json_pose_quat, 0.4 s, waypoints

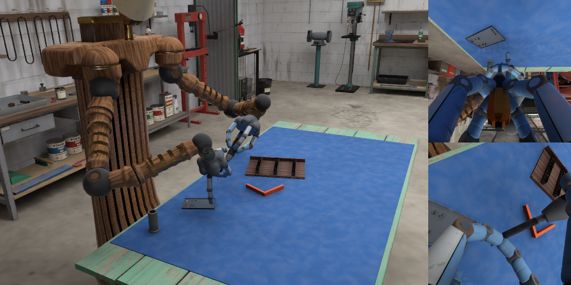R 526 -47 137, -11 63 -77, 98 17 0, 0, tips 0 -6 163, 128 0 170, 0 7 163, -129 0 170. L 546 73 234, -14 -79 -60, 74 32 -59, 25, tips 0 21 179, 22 0 178, 0 -23 179, -21 0 178. Base. Camera 1338 -1448 866, -48 81 -33, 87 50 -3
{"right": {"position": [0.526, -0.047, 0.137], "rotation": [0.262, -0.604, -0.720, -0.219], "gripper": 0.000, "thumb": [0.000, -0.006, 0.163], "index": [0.128, 0.000, 0.170], "middle": [0.000, 0.007, 0.163], "ring": [-0.129, 0.000, 0.170]}, "left": {"position": [0.546, 0.073, 0.234], "rotation": [0.123, 0.395, 0.802, -0.431], "gripper": 0.025, "thumb": [0.000, 0.021, 0.179], "index": [0.022, 0.000, 0.178], "middle": [0.000, -0.023, 0.179], "ring": [-0.021, 0.000, 0.178]}, "base": [0.000, 0.000, 0.000]}

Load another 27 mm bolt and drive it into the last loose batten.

{"right": {"position": [0.525, -0.046, 0.137], "thumb": [0.000, -0.004, 0.161], "middle": [0.000, 0.002, 0.159], "ring": [-0.130, 0.000, 0.170]}, "left": {"position": [0.545, 0.072, 0.234], "rotation": [0.219, 0.584, 0.679, -0.388], "gripper": 0.010, "thumb": [0.003, -0.006, 0.162], "index": [-0.009, 0.001, 0.158], "middle": [-0.001, 0.014, 0.154], "ring": [0.008, 0.000, 0.159]}}
